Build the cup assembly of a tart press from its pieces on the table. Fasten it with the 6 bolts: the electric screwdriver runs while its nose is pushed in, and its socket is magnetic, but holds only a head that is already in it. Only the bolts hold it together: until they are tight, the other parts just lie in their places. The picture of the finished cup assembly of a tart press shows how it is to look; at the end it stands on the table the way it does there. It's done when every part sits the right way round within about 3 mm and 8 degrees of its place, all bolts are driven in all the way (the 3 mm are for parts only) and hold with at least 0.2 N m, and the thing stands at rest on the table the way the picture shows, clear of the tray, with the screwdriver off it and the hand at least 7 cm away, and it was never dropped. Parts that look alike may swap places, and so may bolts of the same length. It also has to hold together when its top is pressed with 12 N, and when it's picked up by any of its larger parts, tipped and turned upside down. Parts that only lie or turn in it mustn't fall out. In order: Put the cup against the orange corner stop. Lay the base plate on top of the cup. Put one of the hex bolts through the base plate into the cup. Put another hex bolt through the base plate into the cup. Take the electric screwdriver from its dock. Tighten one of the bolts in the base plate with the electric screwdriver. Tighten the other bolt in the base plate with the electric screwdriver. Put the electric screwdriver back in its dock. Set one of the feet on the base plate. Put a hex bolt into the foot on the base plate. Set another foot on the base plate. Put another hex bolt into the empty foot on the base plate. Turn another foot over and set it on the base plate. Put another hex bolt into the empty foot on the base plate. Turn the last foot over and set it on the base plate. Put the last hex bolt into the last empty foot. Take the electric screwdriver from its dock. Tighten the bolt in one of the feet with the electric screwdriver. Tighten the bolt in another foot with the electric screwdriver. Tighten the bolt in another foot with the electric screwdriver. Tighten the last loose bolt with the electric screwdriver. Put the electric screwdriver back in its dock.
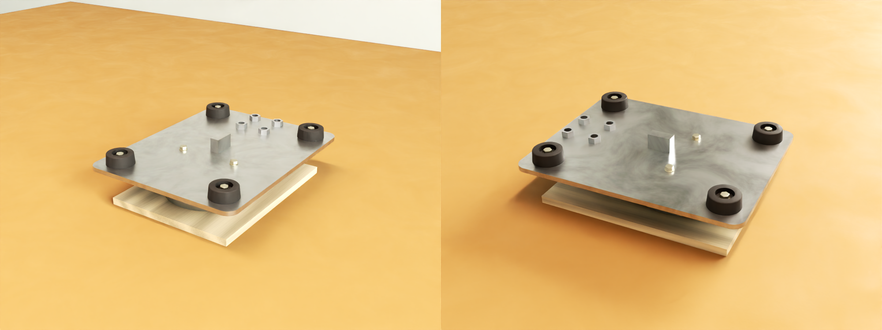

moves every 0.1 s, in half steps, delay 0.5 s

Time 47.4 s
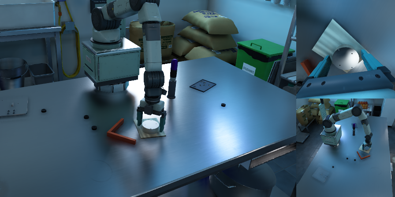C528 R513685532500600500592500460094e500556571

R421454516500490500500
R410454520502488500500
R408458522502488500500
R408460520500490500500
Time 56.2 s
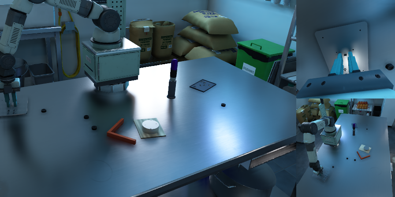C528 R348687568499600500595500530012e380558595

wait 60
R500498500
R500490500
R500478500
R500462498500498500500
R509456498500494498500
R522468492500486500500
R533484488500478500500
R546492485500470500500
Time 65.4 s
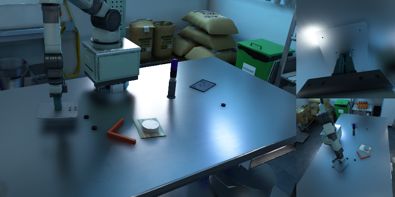C528 R411678548500600500480500598007e410543576

R555494481500464500500
R555494483500464500500
R557494483500464498500
R553494482500464500500
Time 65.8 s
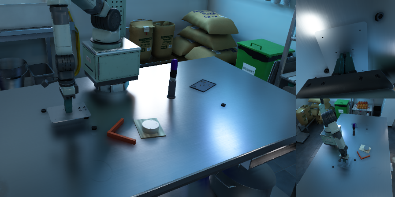C528 R423677544500600500453500588007e417542572

R555494483498462500500
R555494483498462500500
R555494483500464500500
R557494483500464500500
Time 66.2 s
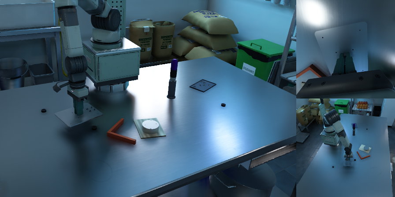C528 R435677540500600500430500572007e423543569

R555494483500464500500
R555496483500464500500
R557494483500464498500
R557494483500462500500
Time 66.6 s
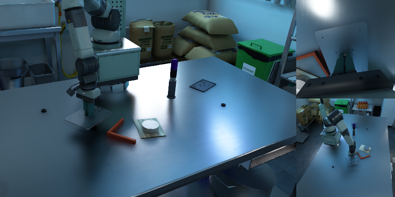C528 R447677536500600500413500549007e428545566

R555494483498464500500
R559494484498462500500
R555494483500464500500
R546496485500470500500
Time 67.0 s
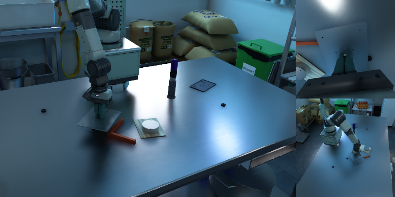C528 R459676532500600500403500522007e432548563

R535496487500476500500
R522496492500486500500
R511496498500494498500
R504496499
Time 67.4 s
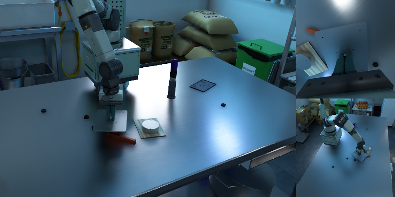C528 R472676528500600500400500493007e436551560

hold
hold
hold
hold
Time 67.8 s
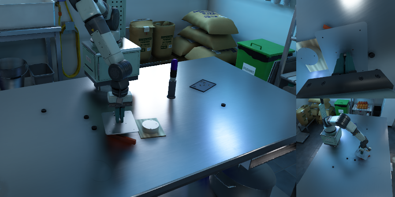C528 R480676526500600500403500475007e439554558

hold
R500496500500498502500
hold
hold
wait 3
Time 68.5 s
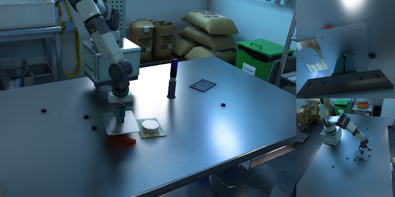C528 R480676525501600500403501475007e439555558

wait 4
R502494500
R508494502
R521496506
R542496513
R561496521
R572496525
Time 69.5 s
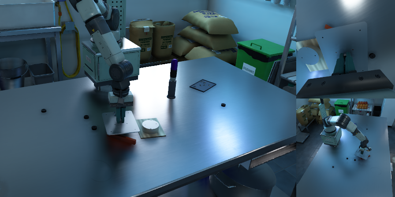C528 R480676525500600500404500474007e439555558

R578496526
R582496527
R576498526
R559500520
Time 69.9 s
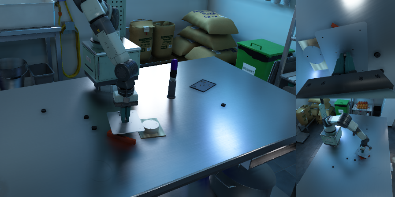C528 R487675528500600500404500474007e443554558

R540502514
R521508508
R507510504
R502506500
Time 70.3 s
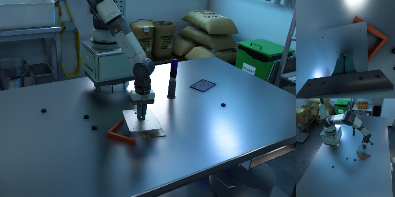C528 R504676533500600500404500474007e456555557

R500500498
hold
R500496500
hold
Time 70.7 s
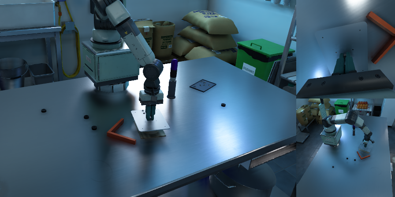C528 R512678536500600500404500474007e463556557

hold
hold
hold
hold
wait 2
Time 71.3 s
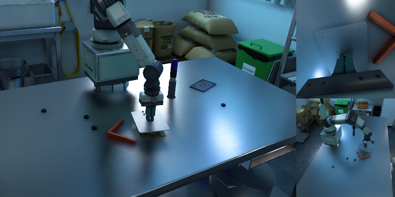C528 R512678536500600500404500474007e464557557

hold
R500498500
R500500500
R500502498
R500504498
R500506500
R500508500
R500496500
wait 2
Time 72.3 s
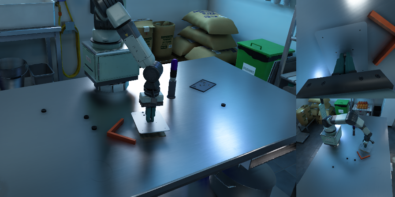C528 R512679536500600500404500474007e464558556

hold
hold
hold
hold
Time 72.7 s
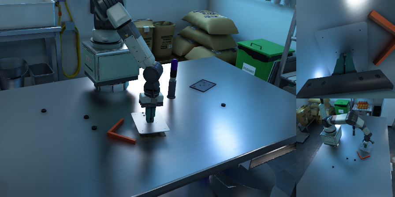C528 R512680536500600500404500474007e464558556

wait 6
R500500500
R500502500
R500504500
hold
R500502500
hold
R500500500500500500500
hold
R500502500500502500500
hold
hold
R498502500
R500502502
R502502502500498500500
R502502502500496500500
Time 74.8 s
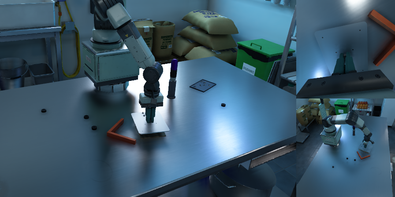C528 R512680536500600500403500474007e465558556

R500502500500496500500
hold
R502500502500498500500
hold
R504502501
R504502499
hold
R504500499
R503500496
R503500495
R501500496
hold
R499500496
hold
R498500498
R498500500
hold
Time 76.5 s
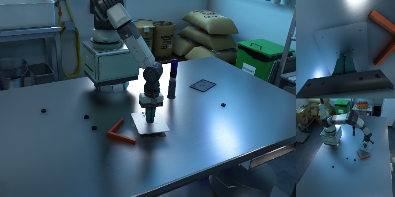C528 R512680536500600500404500474007e465558556

R500500502
hold
R502502502
R503502505
R504502503
R505500503
R508500502
hold
R510502500
R511502498
R511500496
R509500496498500498500
R502500498498502498500
R500500500498504498500
R498500502
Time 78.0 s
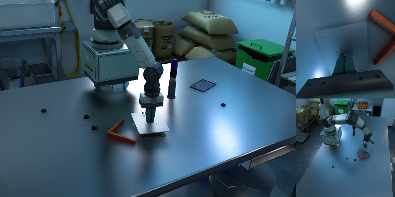C528 R512680536499600500404499474007e465558556

R496500501500500500500
R496500501500496500500
R496500499500494500500
R496502501
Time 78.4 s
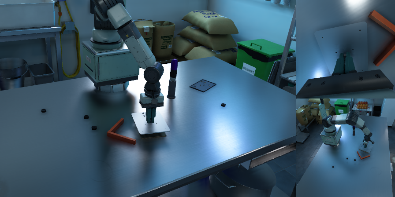C528 R512680536500600500403500474007e465559556

R494502499
hold
R490502498
R490502500
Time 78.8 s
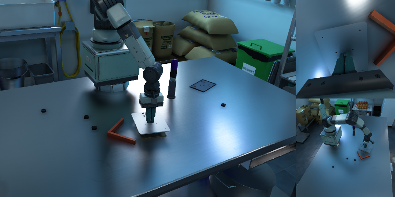C528 R512680536501600500404501474007e465558556

R488502500
R488502500
R486502499
R500496500500500500500
hold
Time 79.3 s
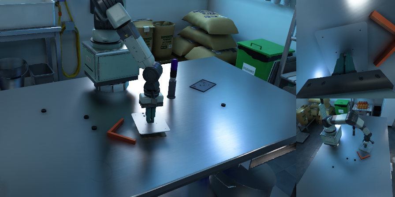C528 R512680536501600500404501473007e464558556

hold
hold
hold
hold
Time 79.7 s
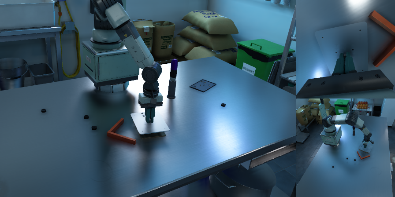C528 R511680536501600500404501471007e463558556

hold
hold
hold
hold
hold
R502500500500500500522
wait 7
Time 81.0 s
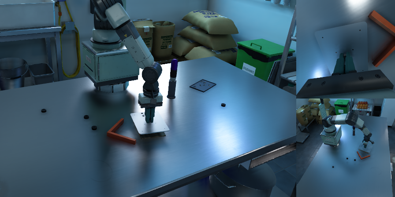C528 R511680536501600500404501472009e464558556

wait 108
R500494500
R500486500
R500476500500500502500
R502468500
R510474502500506500500
R519486506500512500500
